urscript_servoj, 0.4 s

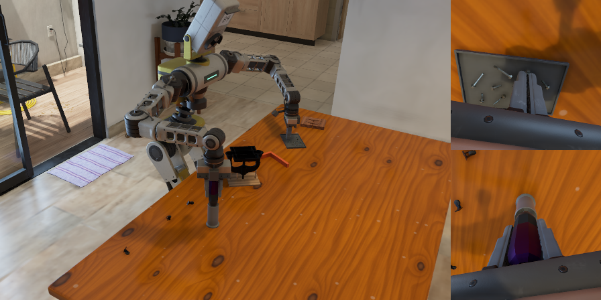R joints 70 77 -68 89 -94 91 -112, 421 -471 135, 1 1 -100, 84 55 1, 32. L joints 61 68 -83 112 -107 76 -103, 373 309 17, 0 0 -100, -53 85 0, 2. Torso joints 367. Base. Camera 1086 -1568 993, -44 77 -47, 86 51 3
servoj([1.2143, 1.3428, -1.1952, 1.5527, -1.6466, 1.5959, -1.9538]) # right
rq_move(180) # right
servoj([1.0732, 1.1950, -1.4473, 1.9510, -1.8676, 1.3270, -1.8007]) # left
rq_move(251) # left
set_torso([0.367])
set_base([0.000, 0.000, 0.0000])

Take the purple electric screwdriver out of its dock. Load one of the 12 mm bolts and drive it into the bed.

servoj([1.3030, 1.3340, -1.1370, 1.5511, -1.6346, 1.7402, -1.9493]) # right
rq_move(204) # right
servoj([1.0678, 1.2182, -1.3945, 1.9909, -1.6629, 1.3095, -1.7902]) # left
rq_move(255) # left
set_base([0.000, 0.000, 0.0003])
